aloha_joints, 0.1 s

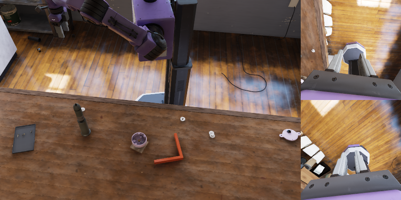R joints 86 88 91 131 -59 -106 -64, 376 -332 891, 0 0 -100, -65 -76 -1, 24. L joints 134 1 53 79 -11 -87 -120, 494 -32 1025, -1 0 -100, -35 -94 0, 46. Torso joints 703. Base. Camera 199 1168 1923, -8 -61 -79, -99 13 0
[2.346, 0.011, 0.923, 1.387, -0.200, -1.519, -2.101, 0.49, 1.494, 1.540, 1.589, 2.284, -1.024, -1.845, -1.114, 0.26, 0.703, 0.000, 0.000, 0.000]

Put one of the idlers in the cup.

[2.367, 0.057, 0.903, 1.436, -0.208, -1.503, -2.090, 0.49, 1.499, 1.473, 1.588, 2.256, -1.020, -1.853, -1.106, 0.26, 0.703, 0.000, 0.000, 0.039]
